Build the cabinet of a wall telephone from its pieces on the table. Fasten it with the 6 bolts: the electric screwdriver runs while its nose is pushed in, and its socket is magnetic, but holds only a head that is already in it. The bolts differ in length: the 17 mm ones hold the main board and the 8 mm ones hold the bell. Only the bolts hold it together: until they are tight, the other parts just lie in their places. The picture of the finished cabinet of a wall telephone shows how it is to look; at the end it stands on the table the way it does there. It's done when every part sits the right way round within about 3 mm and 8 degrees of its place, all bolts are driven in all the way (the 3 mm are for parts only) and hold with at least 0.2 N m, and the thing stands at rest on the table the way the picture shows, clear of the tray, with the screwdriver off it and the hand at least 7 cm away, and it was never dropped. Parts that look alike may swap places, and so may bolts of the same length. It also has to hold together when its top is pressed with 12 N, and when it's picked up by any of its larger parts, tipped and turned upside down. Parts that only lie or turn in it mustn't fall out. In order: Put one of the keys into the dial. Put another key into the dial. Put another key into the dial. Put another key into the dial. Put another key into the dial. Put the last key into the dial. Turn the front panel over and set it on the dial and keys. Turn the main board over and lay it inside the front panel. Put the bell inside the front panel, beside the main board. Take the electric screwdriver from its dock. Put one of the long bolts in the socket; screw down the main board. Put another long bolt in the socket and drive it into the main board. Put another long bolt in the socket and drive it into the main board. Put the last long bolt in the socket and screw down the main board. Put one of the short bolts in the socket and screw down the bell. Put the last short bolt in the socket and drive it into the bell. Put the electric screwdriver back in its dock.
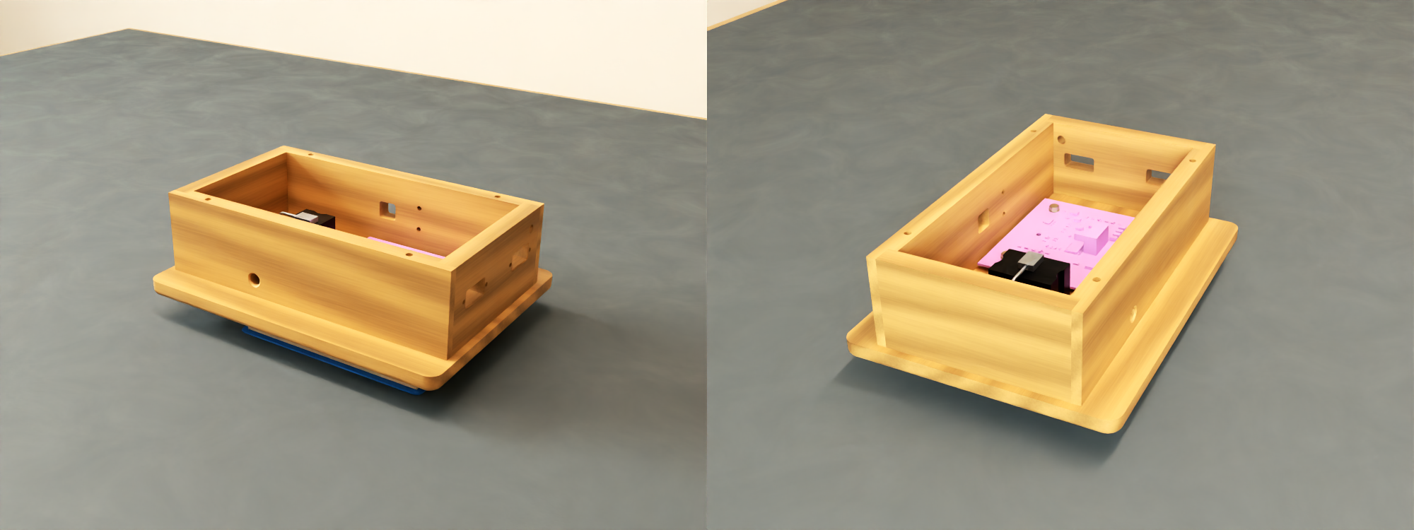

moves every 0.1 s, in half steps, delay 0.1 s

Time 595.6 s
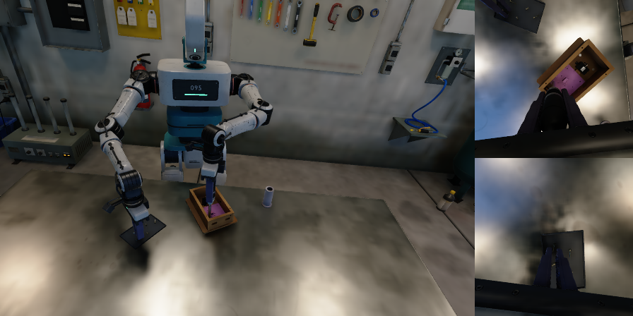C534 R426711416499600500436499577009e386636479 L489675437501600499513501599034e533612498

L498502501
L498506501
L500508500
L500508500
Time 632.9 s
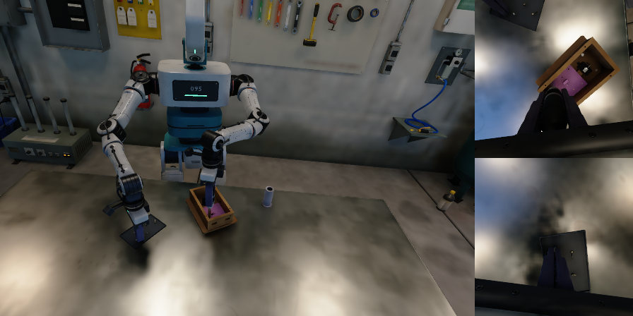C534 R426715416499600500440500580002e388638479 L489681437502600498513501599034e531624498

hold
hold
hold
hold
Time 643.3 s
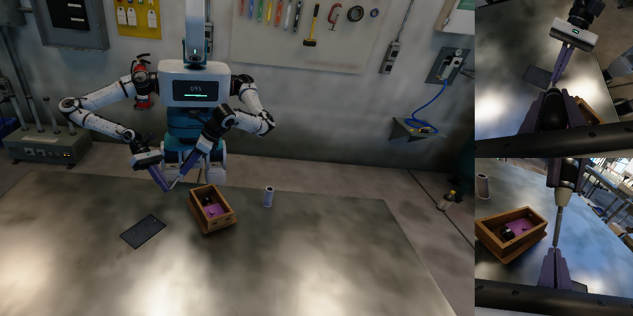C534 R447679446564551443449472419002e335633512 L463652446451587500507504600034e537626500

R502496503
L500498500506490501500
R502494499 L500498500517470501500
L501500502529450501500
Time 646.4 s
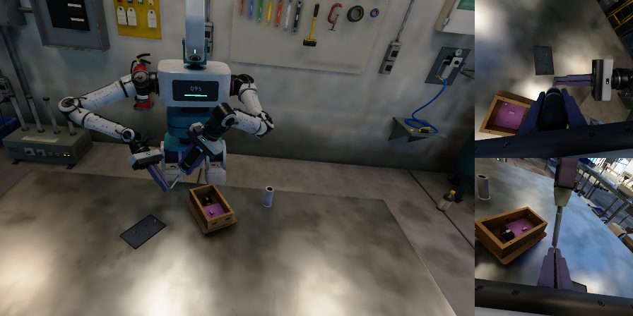C534 R447679446564551443449472418002e335632512 L463651446451587501425457550034e536627500

R506502501
R502500503 L500498500491514501500
R498498504 L500498500479534501500
L500498500469554501500
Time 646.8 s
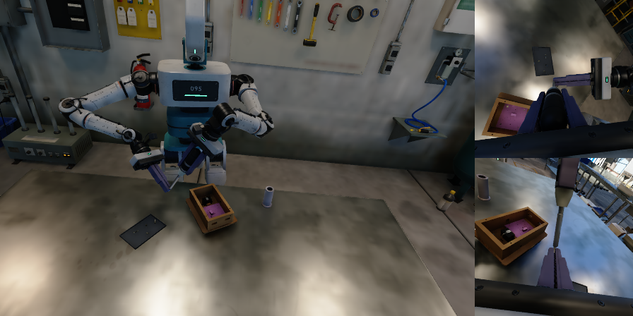C534 R448679447564551443449472419002e335633512 L463651446451587501429459558034e536627500

L503500501461568499500
L503500501457572499500
L502500499456574502500e508494502
L500498500456576502500
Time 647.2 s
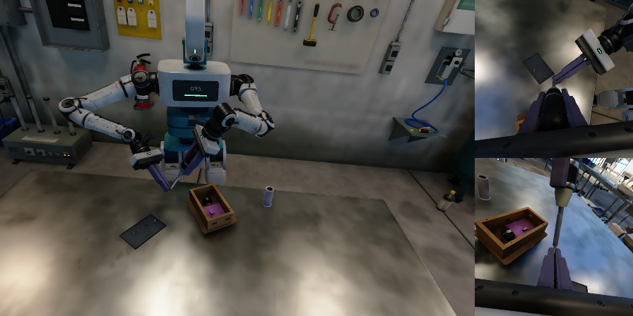C534 R447679447564551443449472418002e335633512 L464652446451587500468482593034e537627500

L498498501455576500500
L498498501471550499500
L500496500494510499500
L500496500504492500500
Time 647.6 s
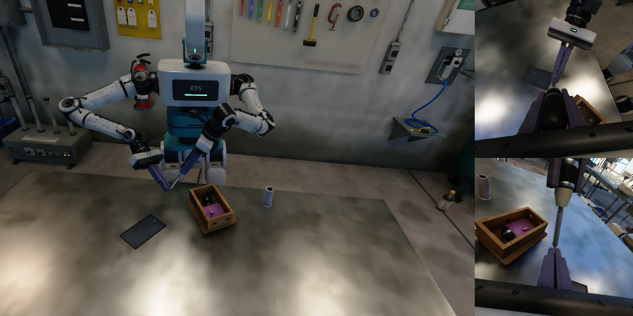C534 R447679447564551443449472418002e335632512 L463651446451587500511506599034e537626500

hold
hold
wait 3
R498502501
R496506500
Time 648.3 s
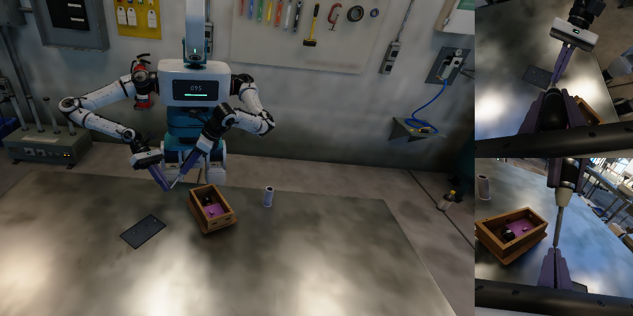C534 R447679447564551443449472418002e335632512 L463651446451587500507504600034e537626500

R493510500
R490516499
R486522500
R488522500
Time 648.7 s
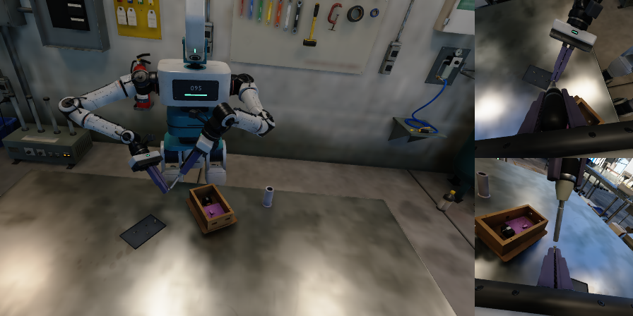C534 R446682447564551443449472418002e335633513 L463651446451587500507504600034e537626500

R493518500
R494514499
R497508499
R498504501
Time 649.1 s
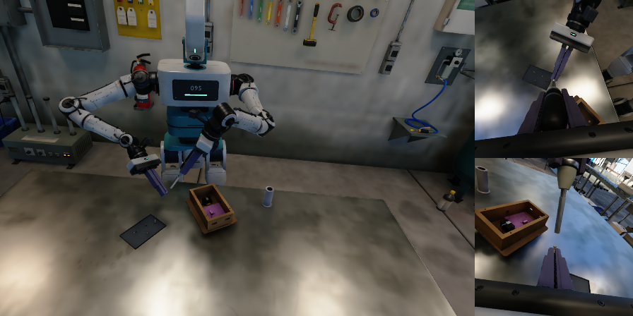C534 R444685446564551443449472419002e334633515 L463651446451587500507504600034e537626500

hold
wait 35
R500498500
R507486500
R515474502
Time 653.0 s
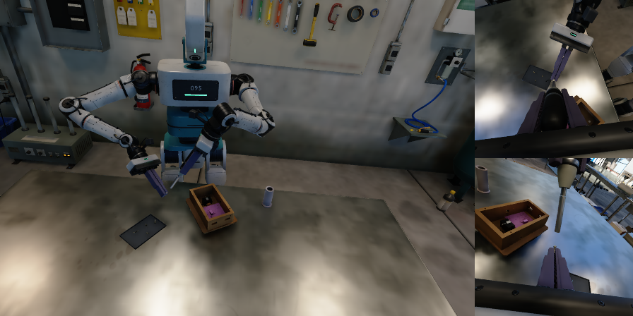C534 R444685447564551443449472419002e334633515 L463651446451587500507504600034e537626500

R515474502
R512480500
R509484499
R507486500
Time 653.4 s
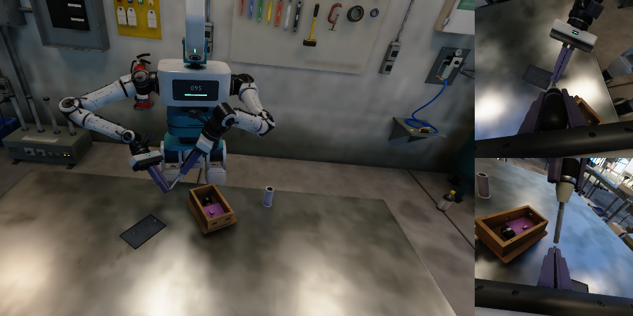C534 R447680447564551443449472418002e335633512 L463651446451587500507504600034e537626500

R504488500
R502494496
hold
hold
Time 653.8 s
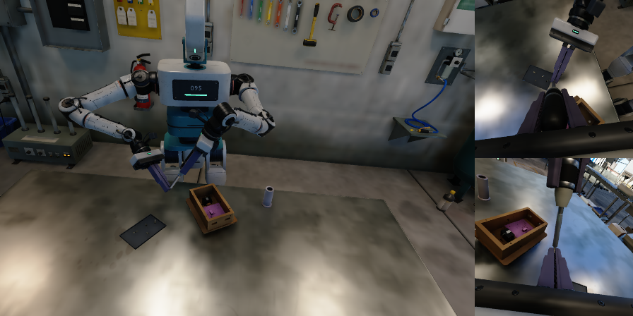C534 R448679446564551443449472418002e336632512 L463651446451587500507504600034e537626500

R501498502
hold
R500498504
hold
R499498503 L500500500
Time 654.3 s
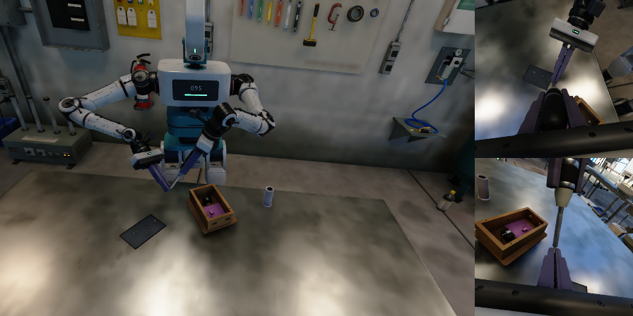C534 R448679447564551443449472419002e336632512 L463651446451587501508504600034e537626500

hold
R498496501
L500500500500498500500
R498496501 L502500499509482499500
L502500499522460498500
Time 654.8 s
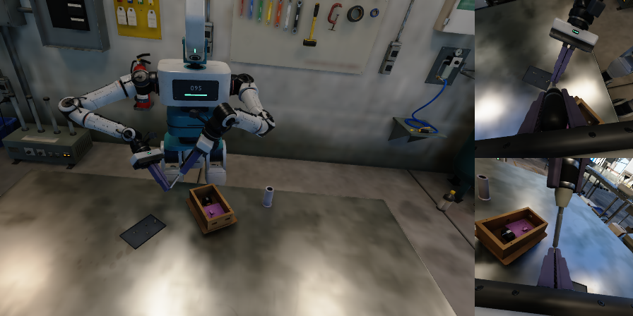C534 R447678447564551443449472418002e335632512 L463651446450587501507503600034e537626500

R501498502 L502500499532442498500
L500500500538430497500
L500500500541426497500
L502500499543424496500
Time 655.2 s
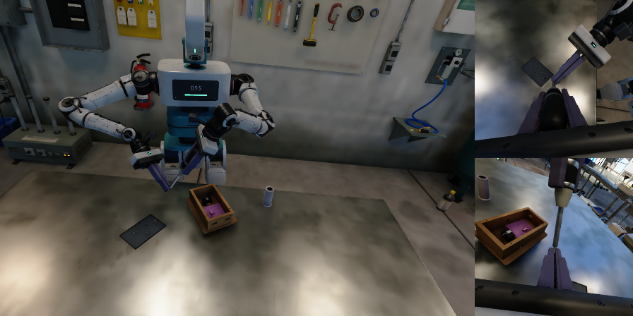C534 R448678447564551443449472419002e335632512 L463651446450587501468480593034e537627500

L502500499544422498500e502498499
L502502499541426497500
L502500499522458498500
L502500499501496497500
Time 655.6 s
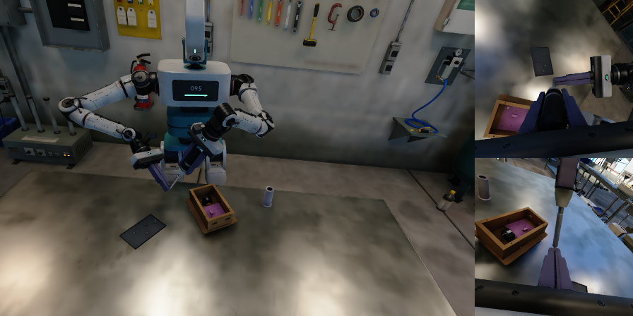C534 R448678447564551443449472418001e335633512 L464651446450587502426456551034e537627500

hold
L502502499496504498500
hold
hold
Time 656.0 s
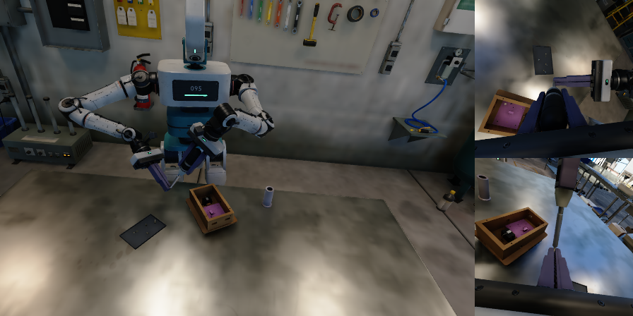C534 R448678447564551443449472418002e335633512 L464651446450587502425456550034e536627500

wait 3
R501498502
R499500503
R497498502
R496496500
hold
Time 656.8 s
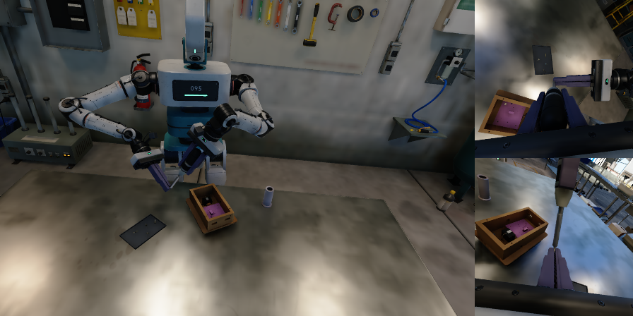C534 R447678447564551443449472419002e335632512 L464651446451587502425456550034e536627500

R499498498
R500498496
R502500496
R504500500
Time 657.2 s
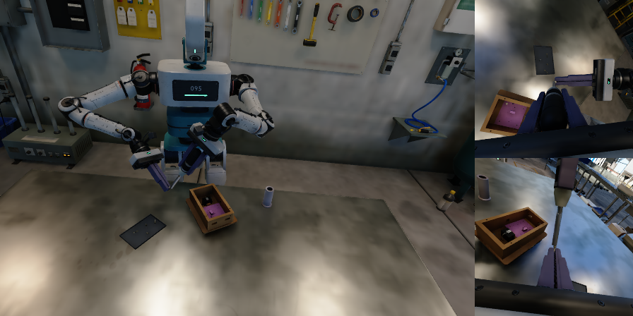C534 R447678446564551443449472418002e335632512 L464651446451587501425457550034e536627500

R506500501
R507500503
R505498504
R500496504
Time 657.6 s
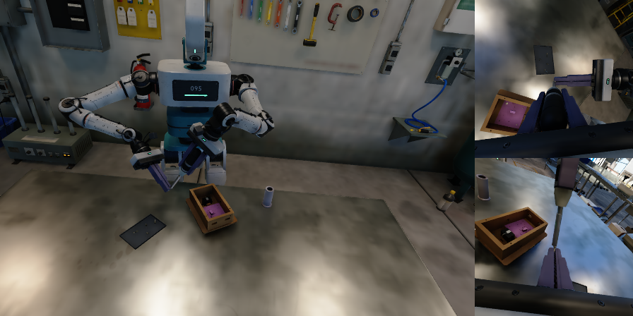C534 R448679447564551443449472419002e336633512 L464651446451587502425457550034e536627500

L498500501494506502500
R500496500 L497500499484524501500
L499500498474546500500
R499496498 L497500499464562499500
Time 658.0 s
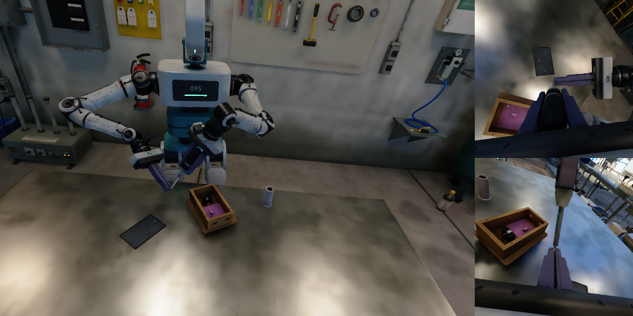C534 R448678447564551443449472419002e335633512 L464651446451587501429459558034e537627500

L498502501458572501500
L500502500457576499500
L500502500457576499500
L498502501455578500500
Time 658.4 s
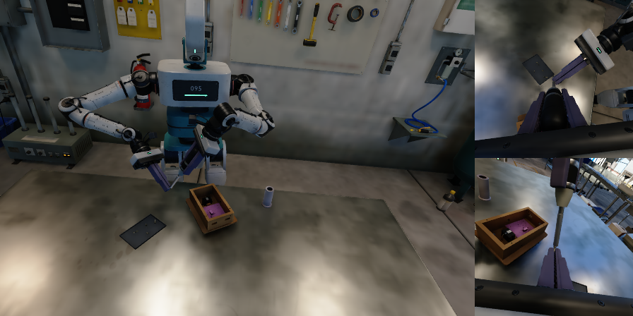C534 R447678447564552443449472418002e335632512 L464651446451587501477486596034e537626500

L498502501462564500500
L500502500486524500500
L500500500503496501500
L500500500504492500500
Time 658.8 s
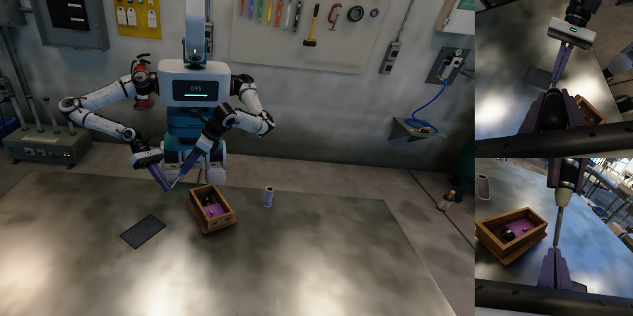C534 R447678447564552443449472419002e335632512 L464651446451587500511506599034e537626500

hold
hold
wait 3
R501500502
R499504503
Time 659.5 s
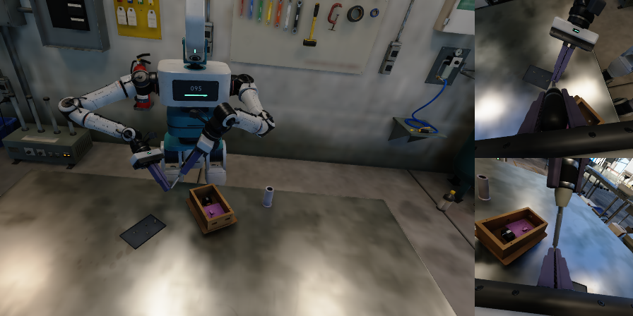C534 R447678447564551443449472419002e335632512 L464651446451587500508504600034e537626500

R494510502 L497500499
R488518500
R486524500 L500498500
R488524500
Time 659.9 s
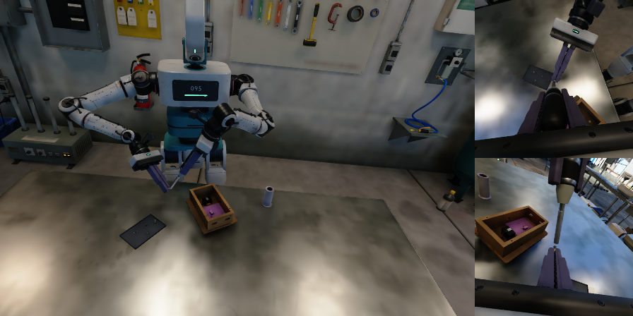C534 R446681447564551443449472418002e335633513 L463652446451587500508504600034e537626500

R491520501
R494514499
hold
R500502500
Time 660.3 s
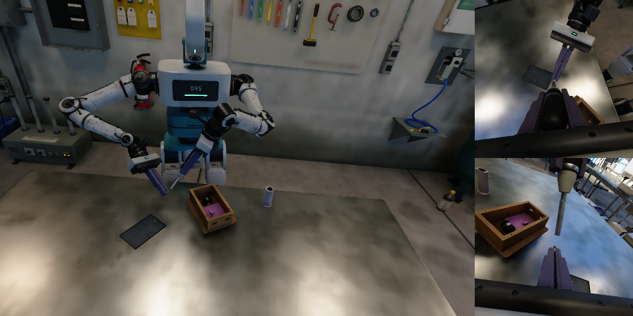C534 R445684447564551443449472418002e334634514 L463652446451587500507504600034e537626500

hold
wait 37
R502496499
R506486498
R510480501
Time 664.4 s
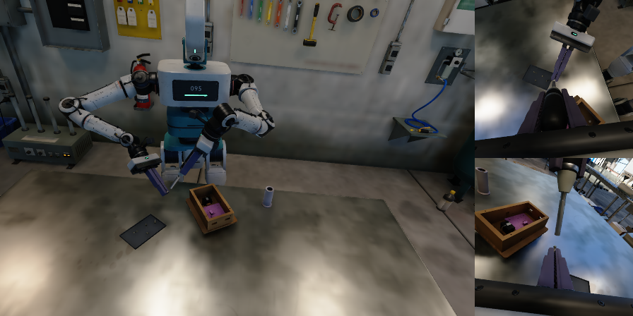C534 R445684447564551443449472419002e334633514 L463651446451587500507504600034e537626500

R510480501
R509482499
R509486499
R506490498
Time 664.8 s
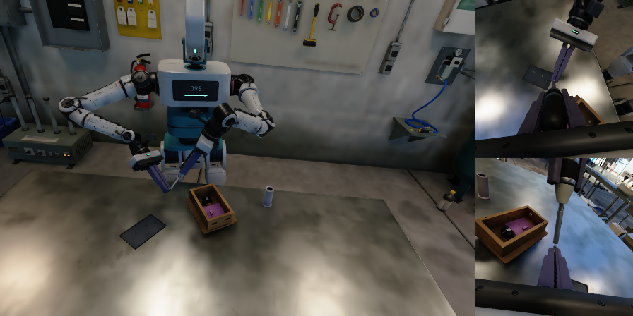C534 R447680446564551443449472418002e335633513 L464651446451587500507504600034e537626500

R504494500
R503496501
R502498503
hold
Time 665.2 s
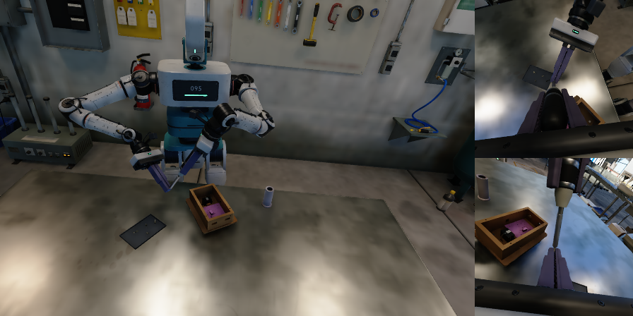C534 R448679446564551443449472419002e336633512 L464651446451587500508504600034e537626500

R499498503
hold
R498496501
R497496499
R499498498
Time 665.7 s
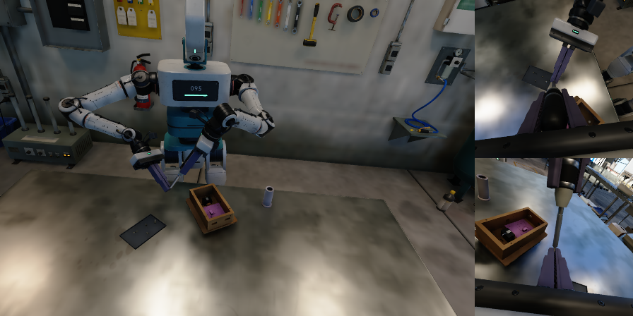C534 R448679447564551443449472419002e335633512 L463651446450587501508504600034e537626500

hold
R502498499
L500500500506488498500
R501496502 L501500502518470498500
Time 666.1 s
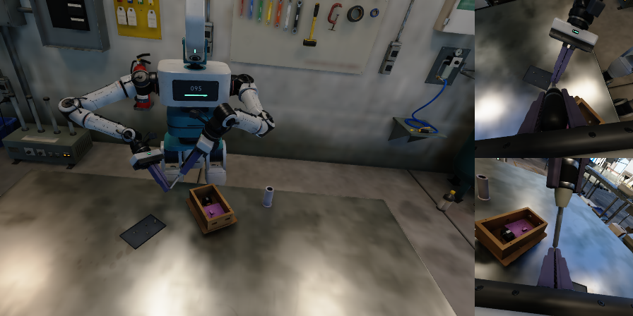C534 R448679446564551443449472418002e336632512 L464651446450587500504502600034e537627500

L501500502529450498500e502496499
L500500500537436498500
L502498499542428499500
L502498499544424498500
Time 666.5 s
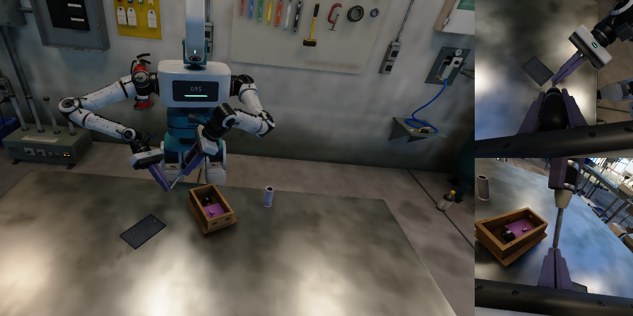C534 R448678446564551443449472418001e336633512 L464651446450587501460476589034e537627500

L500500500544424498500
L500500500544422498500
L501500502532442498500
L501500502509482499500
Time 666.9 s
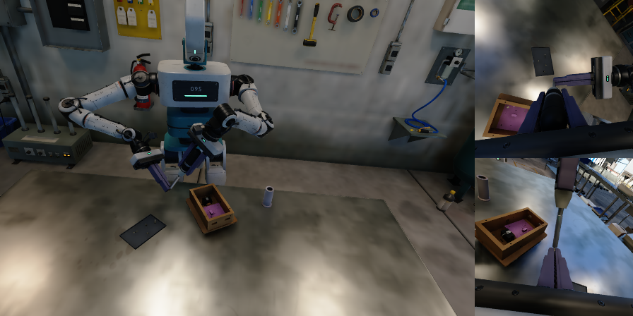C534 R448678446564551443449472418001e335633512 L464651446450587501425456550034e536627500

L500500500494506499500
hold
L500498500499502498500
hold
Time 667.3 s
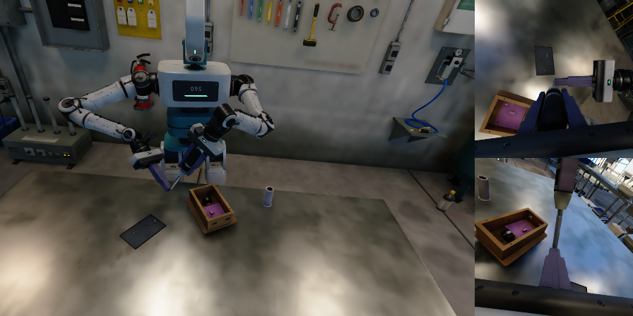C534 R448678447564551443449472418000e335633512 L464652446451587501424457549034e536628500

R500500500 L500498500500500500500
hold
hold
hold
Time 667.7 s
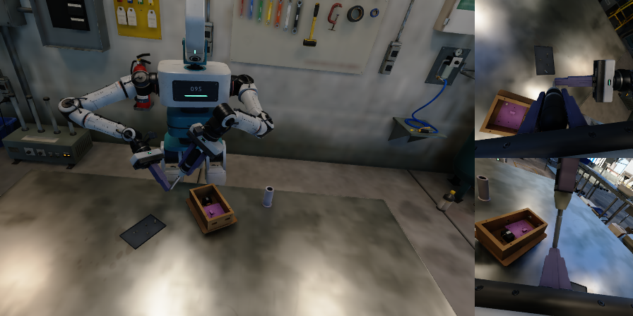C534 R448678447564551443449472418000e335633512 L464652446451587501424457549034e536627500

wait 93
R498500501
R495500503
R492500505
R490500506500500500514
R488500508500500500510
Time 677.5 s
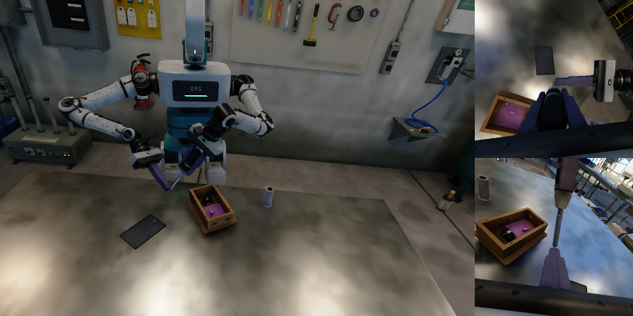C534 R447678447564551443449472419000e334632513 L464652446451587501424457549034e536628500

R486498511
R488498508
hold
hold
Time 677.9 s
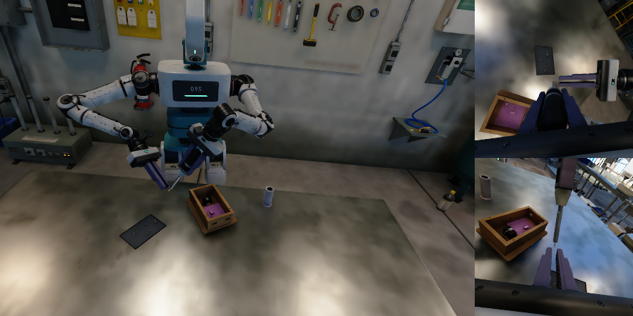C534 R444678449564551443449472419010e333630515 L464652446451587501424457549034e536628500

hold
hold
hold
hold
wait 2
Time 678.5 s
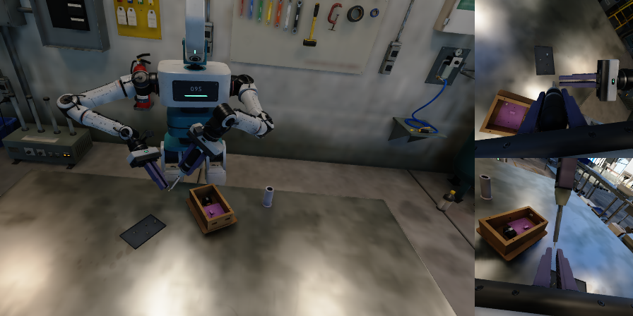C534 R444678449564551443449472419010e333630515 L464652446451587501424457549034e536628500

hold
hold
hold
hold
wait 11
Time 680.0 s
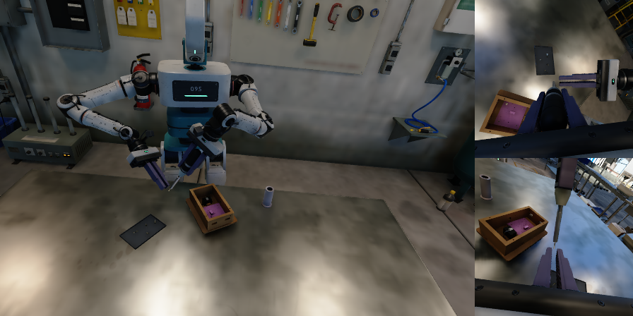C534 R444678449564551443449472419010e333630515 L464652446451587501424457549034e536628500

hold
hold
hold
hold
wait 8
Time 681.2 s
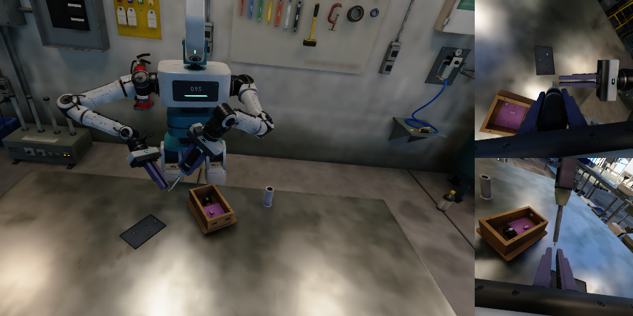C534 R444678449564551443449472419010e333630515 L464652446451587501424457549034e536628500

hold
hold
hold
hold
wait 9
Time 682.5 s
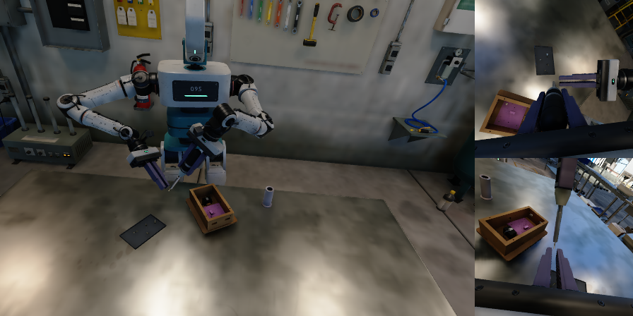C534 R444678449564551443449472419010e333630515 L464652446451587501424457549034e536628500

hold
hold
hold
hold
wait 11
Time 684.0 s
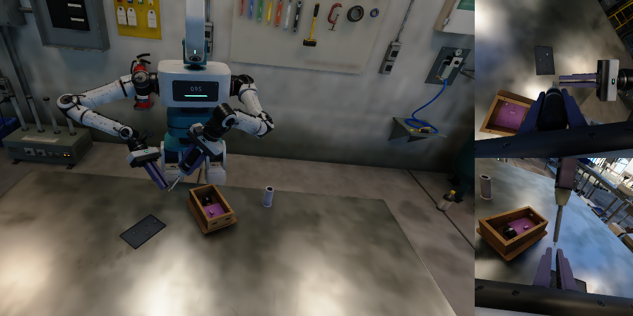C534 R444678449564551443449472419010e333630515 L464652446451587501424457549034e536628500

R495508496509506499500 L513502506500500493500
R489518486524516497500 L536508515499498484500
R483524477537526495500 L559514522500498474500
R478530474546534497500 L576520530502498466500e538476507
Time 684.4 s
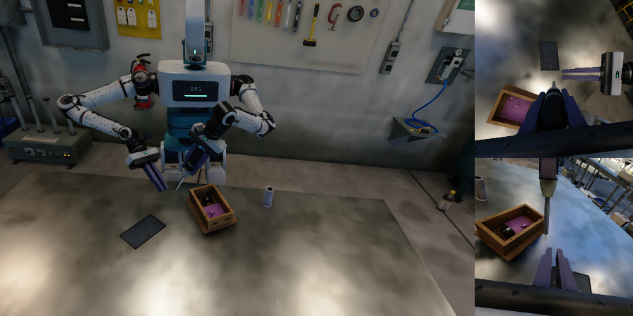C534 R442681446559559445440487421010e334630513 L471654449462592500419467549034e539627501

R476532473548538498500 L584518534502498463500e547458510
R477530475547538496500 L589516536503496460500e548450512
R478530476546540497500 L583524533502496463500e544450512
R477534479545542500500 L571538526501498468500e537462514
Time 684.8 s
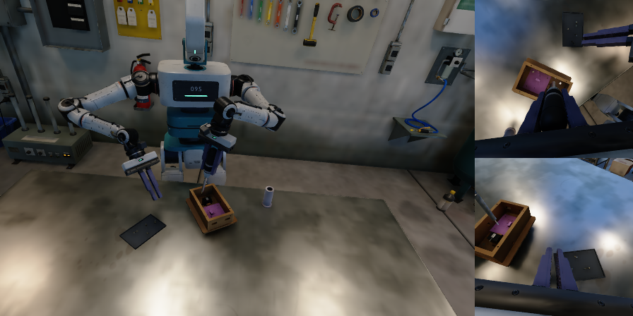C534 R437689441546576454419514443010e339633505 L489659456490599500412491546034e550617503

R478528476543542501500 L549540516501500480500e524478511
R478528476542544502500 L525542510502500489500
R476530473538548504500 L508540505
R472532475536550508500 L502534499
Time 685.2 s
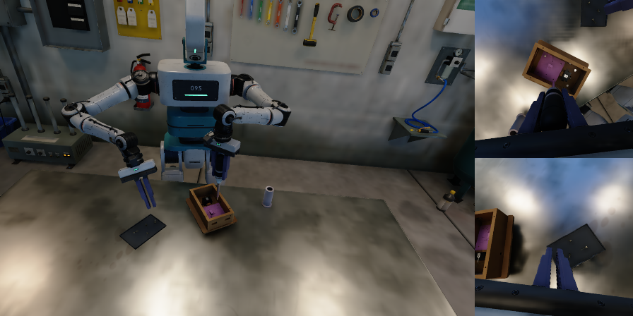C534 R433694436534588466407526474010e345632500 L496668458500600501411500546034e553615505

R472528475533550510500 L499520498
R472528475531550511500 L498510501
R474528474529552512500
R474526474527552513500
